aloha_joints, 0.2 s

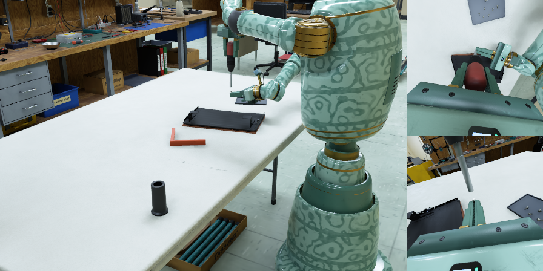R joints 59 28 -103 108 6 -112 -37, 517 -109 80, 97 -9 -23, -9 -100 0, 2. L joints 102 -16 -82 45 128 -120 7, 530 -109 259, 0 1 -100, -100 9 0, 36. Torso joints 296. Base. Camera -322 1530 648, 48 -79 -38, -86 -51 -2
[1.780, -0.285, -1.433, 0.786, 2.235, -2.094, 0.127, 0.33, 1.037, 0.488, -1.792, 1.877, 0.104, -1.948, -0.646, 0.01, 0.296, 0.000, 0.000, 0.000]

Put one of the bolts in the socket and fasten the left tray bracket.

[1.779, -0.285, -1.433, 0.787, 2.233, -2.092, 0.127, 0.24, 1.037, 0.488, -1.792, 1.878, 0.104, -1.948, -0.646, 0.00, 0.296, 0.000, 0.000, 0.000]
